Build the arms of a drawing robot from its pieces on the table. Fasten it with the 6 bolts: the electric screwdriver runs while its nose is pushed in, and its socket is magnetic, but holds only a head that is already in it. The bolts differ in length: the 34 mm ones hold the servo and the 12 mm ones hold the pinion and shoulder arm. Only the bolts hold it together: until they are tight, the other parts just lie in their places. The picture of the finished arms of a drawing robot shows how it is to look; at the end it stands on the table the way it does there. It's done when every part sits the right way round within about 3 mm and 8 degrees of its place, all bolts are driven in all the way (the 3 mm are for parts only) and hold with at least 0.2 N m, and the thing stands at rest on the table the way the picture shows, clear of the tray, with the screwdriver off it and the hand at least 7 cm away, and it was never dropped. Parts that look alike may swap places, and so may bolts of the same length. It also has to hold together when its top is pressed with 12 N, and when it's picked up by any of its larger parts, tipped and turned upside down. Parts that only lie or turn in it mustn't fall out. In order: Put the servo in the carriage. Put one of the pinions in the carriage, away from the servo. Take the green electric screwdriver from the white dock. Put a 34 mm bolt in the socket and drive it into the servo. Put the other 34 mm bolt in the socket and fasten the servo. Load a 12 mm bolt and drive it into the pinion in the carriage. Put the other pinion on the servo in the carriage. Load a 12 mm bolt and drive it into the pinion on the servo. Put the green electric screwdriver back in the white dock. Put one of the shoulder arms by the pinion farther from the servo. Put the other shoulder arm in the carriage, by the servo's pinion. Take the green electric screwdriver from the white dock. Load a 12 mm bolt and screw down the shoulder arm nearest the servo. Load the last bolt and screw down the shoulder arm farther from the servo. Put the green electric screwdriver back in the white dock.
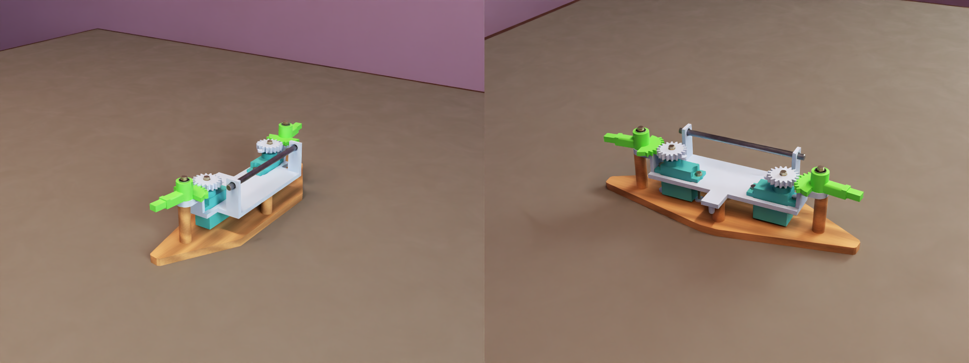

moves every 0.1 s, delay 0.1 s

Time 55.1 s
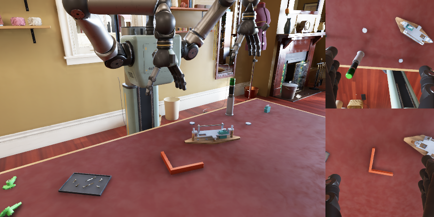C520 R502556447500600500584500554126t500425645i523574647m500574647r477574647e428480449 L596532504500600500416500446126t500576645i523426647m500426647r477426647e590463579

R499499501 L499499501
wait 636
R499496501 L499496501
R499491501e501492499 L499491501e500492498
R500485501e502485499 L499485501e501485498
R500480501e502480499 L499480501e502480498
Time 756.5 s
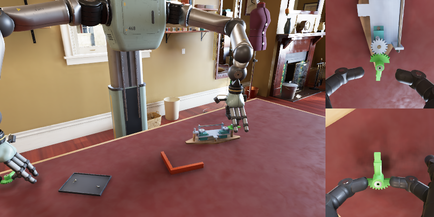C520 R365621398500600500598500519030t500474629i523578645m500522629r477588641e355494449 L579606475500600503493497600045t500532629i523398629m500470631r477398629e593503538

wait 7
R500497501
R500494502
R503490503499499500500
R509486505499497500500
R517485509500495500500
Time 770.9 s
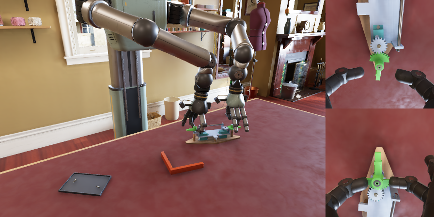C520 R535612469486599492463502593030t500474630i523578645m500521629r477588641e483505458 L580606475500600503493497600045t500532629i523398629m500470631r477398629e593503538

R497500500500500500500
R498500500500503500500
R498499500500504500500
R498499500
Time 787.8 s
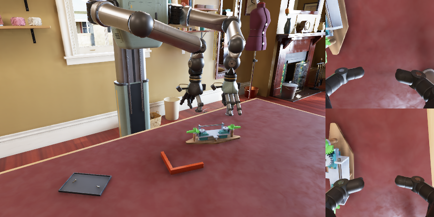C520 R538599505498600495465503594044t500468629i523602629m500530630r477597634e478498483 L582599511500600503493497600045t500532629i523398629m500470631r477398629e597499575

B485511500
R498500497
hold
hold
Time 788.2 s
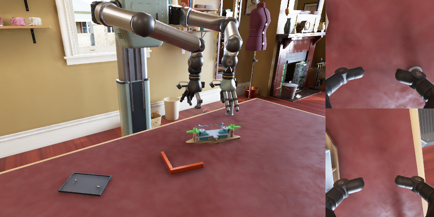C520 R539600510498600496465503594044t500468629i523602629m500530630r477597634e478498488 L583600517500600503493497600045t500532629i523398629m500470631r477398629e597499579

hold
hold
hold
hold
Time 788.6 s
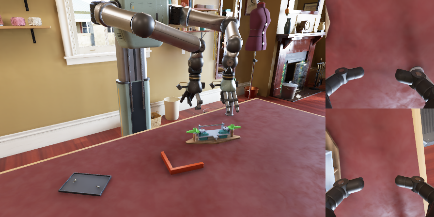C520 R539600510498600496465503594044t500468629i523602629m500530630r477597634e479498488 L583600517500600503493497600045t500532629i523398629m500470631r477398629e597499580

hold
hold
hold
hold
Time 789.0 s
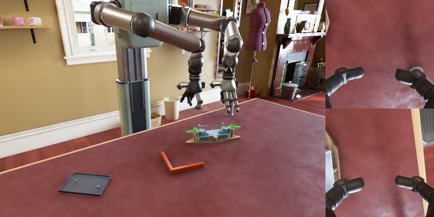C520 R539600510498600496465503594044t500468629i523602629m500530630r477597634e479498488 L583600517500600503493497600045t500532629i523398629m500470631r477398629e597499580

hold
hold
hold
L499498500500502500500
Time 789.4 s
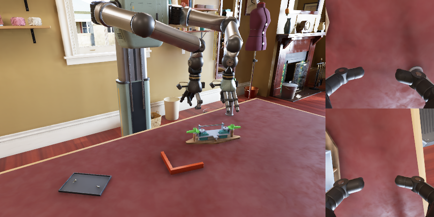C520 R539600510498600496465503594044t500468629i523602629m500530630r477597634e479498488 L583600517500600503493497600045t500532629i523398629m500470631r477398629e597499580

L499497501500506500500
L500495503500512500500
L501493505500518500500
L502491506499524501500
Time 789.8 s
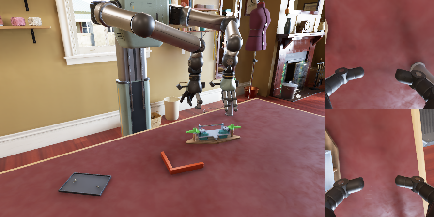C520 R539600510498600496465503594044t500468629i523602629m500530630r477597634e479498488 L583598518500600503510497599045t500532629i523398629m500470631r477398629e598498581

L502490507499529501500
L503489508500531501500
L502488507500531501500
L502489507500531500500e503487504
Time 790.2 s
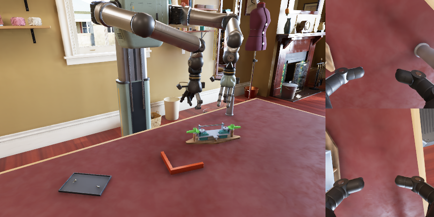C520 R539600510498600496465503594044t500468629i523602629m500530630r477597634e479498488 L585594521500600502553498585045t500532629i523398629m500470631r477398629e600494585

L502489507500532500500
L502489507500532501500
L502489508500532501500
L502489508500531500500
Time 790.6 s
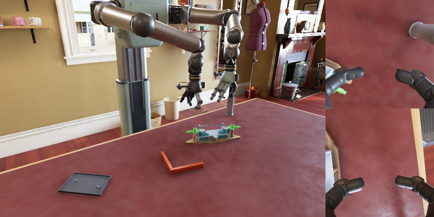C520 R539600510498600496465503594044t500468629i523602629m500530630r477597634e479498488 L587589524500600502589499545045t500532629i523398629m500470631r477398629e602489588

L502489507500531500500
L502489507500532501500
L503489507499531501500e502489506
Re501501501 L503489508499532500500
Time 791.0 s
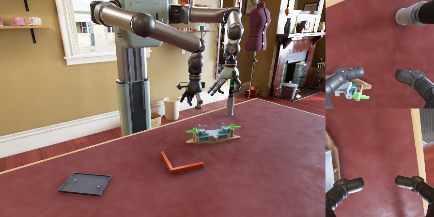C520 R539600510497600496465503594044t500468629i523602629m500530630r477597634e479497488 L588585527500600501600500506045t500532629i523398629m500470631r477398629e603484591

L503489508500532500500e502490506
L502490508500532500500
L503486506499532500500
L502488507500532500500
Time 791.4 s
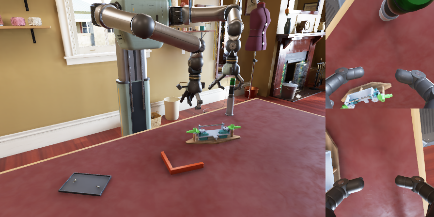C520 R539600510498600496465503594044t500468629i523602629m500530630r477597634e478499487 L590581530500600500591500458045t500532629i523398629m500470631r477398629e605480596

L502490507500531500500
L502490507500529500500e501490504
L502491506500526500500
L501493504500520500500
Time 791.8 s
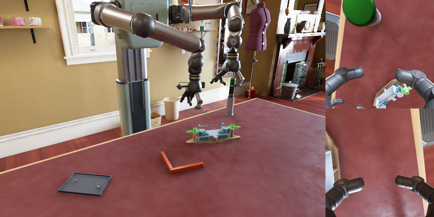C520 R539599510498600496465503594044t500468629i523602629m500530630r477597634e479497488 L591577532500600500565500424045t500532629i523398629m500470631r477398629e605476598

L500496503500513500500
L500496501500507500500
hold
L498499501
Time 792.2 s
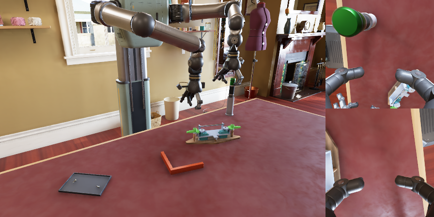C520 R539600510498600496465503594044t500468629i523602629m500530630r477597634e479498488 L592576533500600500554500416045t500532629i523398629m500470631r477398629e605476599

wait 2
Lt500500501m500500501
Lt500506507i500505504m500493507r500505504
Lt500519515i500515511m500478515r500515511
Lt500531516i500523515m500468515r500523515
Lt500535509i500523513m500467508r500523513
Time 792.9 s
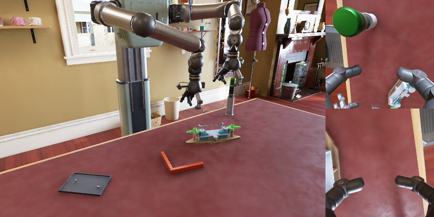C520 R539600510498600496465503594044t500468629i523602629m500530630r477597634e479498488 L592576533500600500554500416083t500549643i523411639m500448645r477411639e605476599

Lt500523503
Lt500515498m500490499
hold
Lt500503499
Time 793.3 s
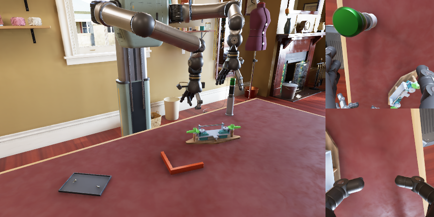C520 R539600510498600496465503594044t500468629i523602629m500530630r477597634e479498488 L592576533500600500554500416126t500574645i523425646m500427647r477425646e605476599

hold
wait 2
Lt500499500i500502500m500501500r500502500
L499496501
L500492502t500498500m500501500
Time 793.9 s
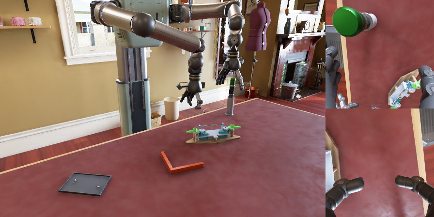C520 R539600510498600496465503594044t500468629i523602629m500530630r477597634e479498488 L592575533500600500554500416126t500574645i523428647m500428647r477428646e605476600

L500486504t500496500i500503500m500504500r500504500
L501481506t500496502i500502501m500502501r500502501e500488506
L502478507t500486504i500508502m500507502r500508502e499481507
L502477508t500479505i500511503m500510503r500511503e498480507
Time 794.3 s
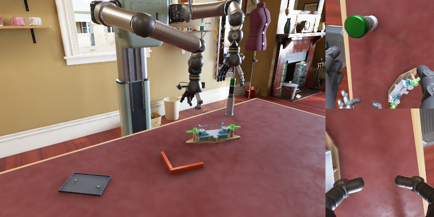C520 R539600510498600496465503594044t500468629i523602629m500530630r477597634e479498488 L593568535500600500554500416120t500569647i523431648m500431648r477431647e605470603

L502479507t500471504i500515503m500515503r500515503
L503482508t500473501i500514502m500514502r500514502
L503485509t500480499i500510501m500510501r500510501
L503487509t500486498i500508500m500508500r500508500e499491508
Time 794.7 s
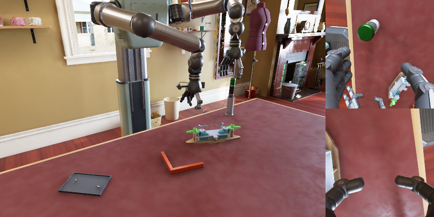C520 R539600510498600496465503594044t500468629i523602629m500530630r477597634e479498488 L595561539500600500554500416075t500540650i523447650m500447650r477448650e605466608

L502489508t500491497i500507499m500507499r500507499
L502490508t500491495i500508498m500508498r500508498
L503492508t500490494i500509497m500510497r500510497
L503495508t500507497i500490497m500489497r500490497
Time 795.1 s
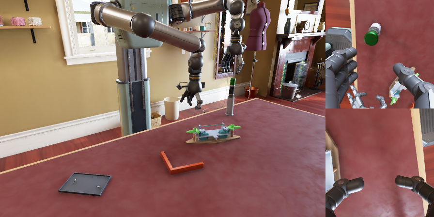C520 R539600510498600496465503594044t500468629i523602629m500530630r477597634e479498488 L597557543500600500554500416051t500527645i523459648m500459648r477459648e605464612

L503498509i500490498m500489498r500490498
L504501510t500508500i500508499m500508499r500508499
L504505511
L504508513
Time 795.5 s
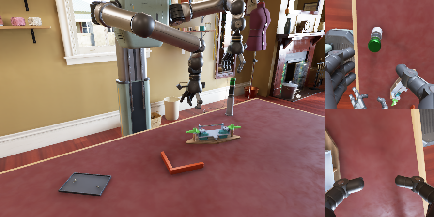C520 R539600510498600496465503594044t500468629i523602629m500530630r477597634e479498488 L599558546500600500554500416059t500536645i523460647m500459647r477460647e605465616

L504509511r500505500
L502508508
L500504504
L499501501
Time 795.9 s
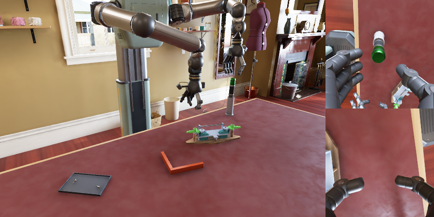C520 R539600510498600496465503594044t500468629i523602629m500530630r477597634e479498488 L601561550500600500554500416054t500536645i523464647m500464647r477465647e605467619

hold
hold
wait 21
L499501500
L499505500499500500500i500501500m500501500r500501500
